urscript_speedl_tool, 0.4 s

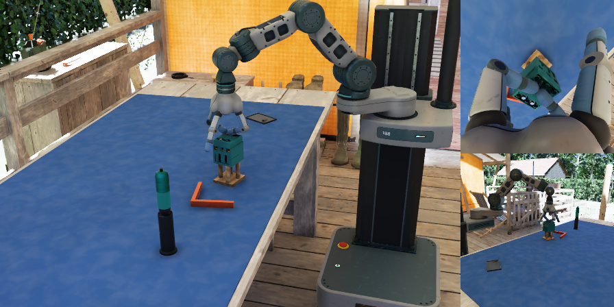R -29 679 1694, 0 100 0, 83 0 -56, 3, tips 0 -11 127, 112 0 148, 0 12 128, -109 0 150. Base. Camera 823, -1 40 92, 100 3 0

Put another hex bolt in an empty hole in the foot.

speedl(in_tool([-0.002, -0.001, -0.004, 0.00, 0.00, 0.00]), a=5)
rq_move(255)
set_thumb([0.000, 0.000, 0.000])
set_index([0.004, 0.000, -0.003])
set_middle([0.000, 0.000, 0.000])
set_ring([0.010, 0.000, 0.005])
set_base([0.000, 0.000, 0.000])
